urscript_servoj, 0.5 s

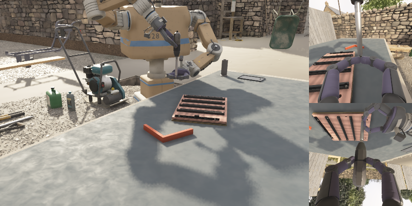R joints 108 38 -80 98 -64 4 16, 524 -123 1030, 45 53 -72, -77 64 -1, 22, tips 0 -20 146, 0 19 144. L joints 55 3 -99 75 38 -23 143, 530 -121 872, 76 -65 0, -65 -76 0, 0, tips 0 7 130, 0 -5 130. Torso joints 406. Base. Camera 1699 -711 1196, -87 36 -33, 38 92 0
servoj([1.8852, 0.6588, -1.4025, 1.7081, -1.1183, 0.0620, 0.2736]) # right
rq_move(210) # right
set_thumb([0.000, -0.020, 0.146]) # right
set_index([0.000, 0.019, 0.144]) # right
servoj([0.9586, 0.0530, -1.7267, 1.3032, 0.6693, -0.3930, 2.4934]) # left
rq_move(255) # left
set_thumb([0.000, 0.007, 0.130]) # left
set_index([0.000, -0.005, 0.130]) # left
set_torso([0.406])
set_base([0.000, 0.000, 0.0000])

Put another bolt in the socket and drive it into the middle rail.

servoj([1.8865, 0.6592, -1.4019, 1.7086, -1.1191, 0.0627, 0.2744]) # right
rq_move(241) # right
set_thumb([0.000, 0.013, 0.129]) # right
set_index([0.000, -0.026, 0.114]) # right
servoj([0.9616, 0.0604, -1.7251, 1.3185, 0.6694, -0.3993, 2.4888]) # left
set_thumb([0.000, 0.004, 0.128]) # left
set_index([0.000, 0.001, 0.127]) # left
set_base([0.000, 0.000, -0.0003])
